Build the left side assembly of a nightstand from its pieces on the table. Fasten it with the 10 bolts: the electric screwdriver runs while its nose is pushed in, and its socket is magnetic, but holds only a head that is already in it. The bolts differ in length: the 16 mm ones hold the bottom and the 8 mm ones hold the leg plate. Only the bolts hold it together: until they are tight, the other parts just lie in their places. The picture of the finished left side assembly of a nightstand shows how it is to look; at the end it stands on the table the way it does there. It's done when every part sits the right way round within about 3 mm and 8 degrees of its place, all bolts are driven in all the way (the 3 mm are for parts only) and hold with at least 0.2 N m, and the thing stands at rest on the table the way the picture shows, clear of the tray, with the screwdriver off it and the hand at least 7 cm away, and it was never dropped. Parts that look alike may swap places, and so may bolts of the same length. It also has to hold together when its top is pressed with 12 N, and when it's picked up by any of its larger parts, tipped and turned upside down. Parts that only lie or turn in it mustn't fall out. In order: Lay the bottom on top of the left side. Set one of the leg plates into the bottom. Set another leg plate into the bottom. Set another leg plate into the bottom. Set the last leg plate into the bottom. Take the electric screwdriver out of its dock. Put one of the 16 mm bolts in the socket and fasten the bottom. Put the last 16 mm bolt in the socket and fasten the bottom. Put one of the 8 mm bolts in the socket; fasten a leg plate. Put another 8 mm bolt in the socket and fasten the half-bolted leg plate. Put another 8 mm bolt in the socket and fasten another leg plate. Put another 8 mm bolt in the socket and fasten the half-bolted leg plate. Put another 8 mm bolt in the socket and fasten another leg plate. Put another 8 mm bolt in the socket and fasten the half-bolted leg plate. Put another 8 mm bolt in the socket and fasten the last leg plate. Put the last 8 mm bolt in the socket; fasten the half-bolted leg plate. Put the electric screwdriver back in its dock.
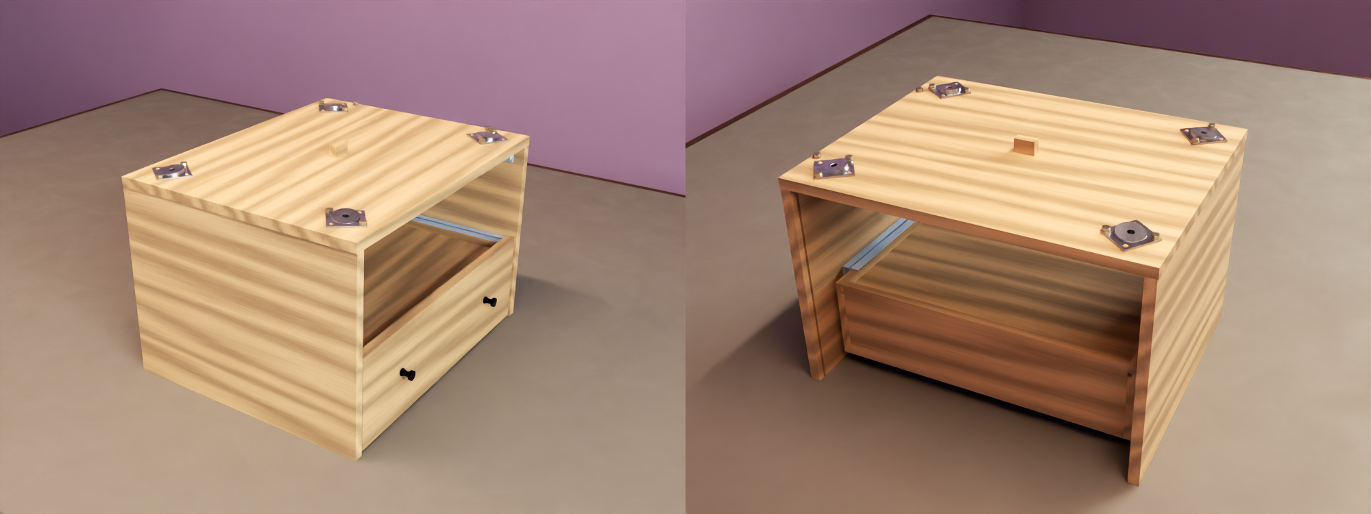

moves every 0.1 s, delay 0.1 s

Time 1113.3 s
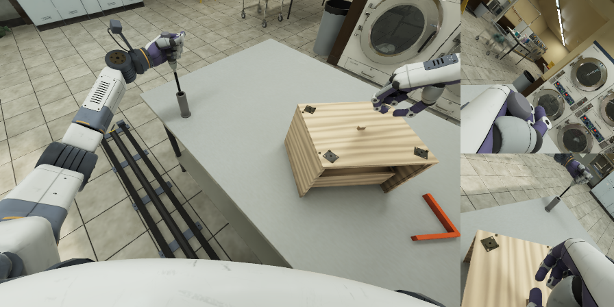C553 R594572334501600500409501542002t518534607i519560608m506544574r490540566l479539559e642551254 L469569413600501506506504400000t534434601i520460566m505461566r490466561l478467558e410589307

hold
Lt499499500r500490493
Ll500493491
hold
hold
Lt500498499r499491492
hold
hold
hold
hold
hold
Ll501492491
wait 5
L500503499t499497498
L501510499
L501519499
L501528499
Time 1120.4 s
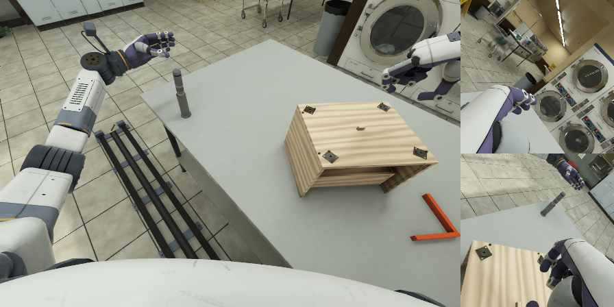C553 R594560334500600500409501542026t516519607i517575607m506544575r490540566l479539559e641548259 L451569412600501506506505400096t515512623i521394624m504394625r487393621l472395602e405588305

hold
L500500500
hold
hold
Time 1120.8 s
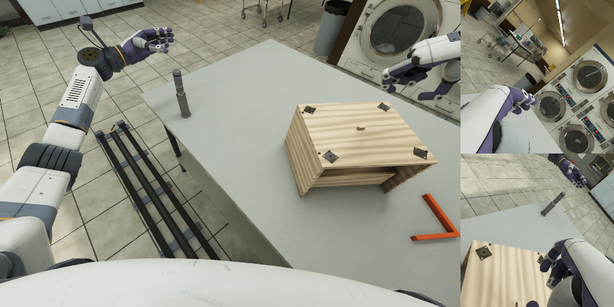C553 R594560334500600500409501542026t516519607i517575607m506544575r490540566l479539559e641548259 L451567412600501506506505400096t515512623i521394624m504394625r487393621l472395602e404586305

hold
hold
hold
hold
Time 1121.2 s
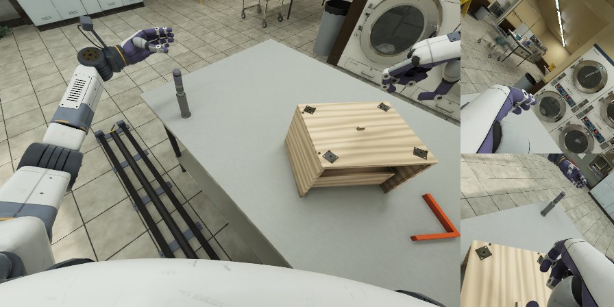C553 R594560334500600500409501542026t516519607i517575607m506544575r490540566l479539559e641548259 L451567412600501506506505400096t515512623i521394624m504394625r487393621l472395602e404586305

hold
hold
hold
hold
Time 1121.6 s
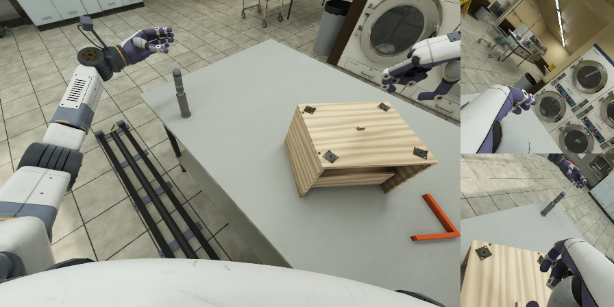C553 R594560334500600500409501542026t516519607i517575607m506544575r490540566l479539559e641548259 L451567412600501506506505400096t515512623i521394624m504394625r487393621l472395602e404586305

done
